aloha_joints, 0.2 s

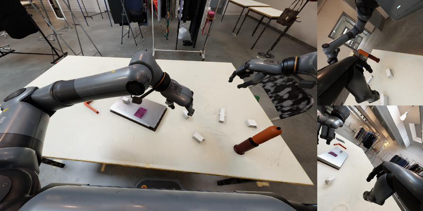R joints -3 82 21 114 117 -60 -31, 520 -331 241, 22 26 -94, 60 72 34, 15, tips 16 24 124, 26 69 125, 6 44 75, -13 40 66. L joints 62 52 -50 135 92 -57 -28, 390 -79 202, 23 -25 -94, 40 91 -14, 36, tips 16 -10 124, 27 -82 125, 6 -44 75, -13 -40 67. Torso joints 548. Base. Camera 127 2 538, 64 2 -77, 4 -100 0
[1.089, 0.916, -0.866, 2.353, 1.606, -0.990, -0.485, 0.38, 0.016, -0.010, 0.124, 0.027, -0.082, 0.125, 0.006, -0.044, 0.075, -0.013, -0.040, 0.067, -0.056, 1.425, 0.372, 1.997, 2.048, -1.040, -0.548, 0.16, 0.016, 0.024, 0.124, 0.026, 0.069, 0.125, 0.006, 0.044, 0.075, -0.013, 0.040, 0.066, 0.548, 0.000, 0.000, 0.000]

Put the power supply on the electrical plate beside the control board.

[1.113, 0.794, -0.982, 2.324, 1.489, -0.973, -0.486, 0.38, 0.017, -0.010, 0.123, 0.027, -0.082, 0.125, 0.006, -0.044, 0.075, -0.013, -0.040, 0.067, -0.057, 1.424, 0.373, 1.997, 2.049, -1.040, -0.548, 0.16, 0.016, 0.024, 0.124, 0.025, 0.069, 0.125, 0.006, 0.044, 0.074, -0.013, 0.040, 0.066, 0.548, 0.000, 0.000, 0.000]
